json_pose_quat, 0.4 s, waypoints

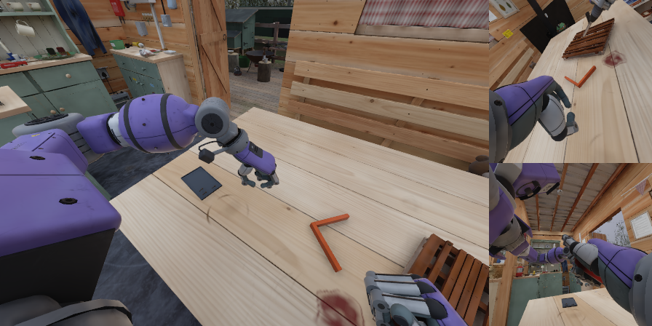R 274 -46 221, -27 90 -35, 48 44 76, 0, tips 67 94 79, 22 34 70, 4 34 70, -11 33 66. L 420 183 144, 0 1 -100, -48 88 1, 4, tips 18 -33 106, 18 -61 107, 6 -44 74, -10 -40 66. Base. Head 36 44. Camera 169 48 503, 59 42 -69, 58 -81 0
{"right": {"position": [0.274, -0.046, 0.221], "rotation": [0.252, -0.140, -0.810, -0.511], "gripper": 0.000, "thumb": [0.067, 0.094, 0.079], "index": [0.022, 0.034, 0.070], "middle": [0.004, 0.034, 0.070], "ring": [-0.011, 0.033, 0.066]}, "left": {"position": [0.420, 0.183, 0.144], "rotation": [0.001, 0.248, -0.969, -0.005], "gripper": 0.004, "thumb": [0.018, -0.033, 0.106], "index": [0.018, -0.061, 0.107], "middle": [0.006, -0.044, 0.074], "ring": [-0.010, -0.040, 0.066]}, "base": [0.000, 0.000, 0.000], "head": [0.621, 0.760]}

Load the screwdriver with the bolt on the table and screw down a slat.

{"right": {"position": [0.290, -0.132, 0.259], "rotation": [0.365, -0.243, -0.686, -0.580], "thumb": [0.064, 0.096, 0.079], "index": [0.022, 0.034, 0.065], "middle": [0.005, 0.037, 0.063], "ring": [-0.011, 0.036, 0.059]}, "left": {"rotation": [0.001, 0.248, -0.969, -0.006], "thumb": [0.018, -0.034, 0.106]}}
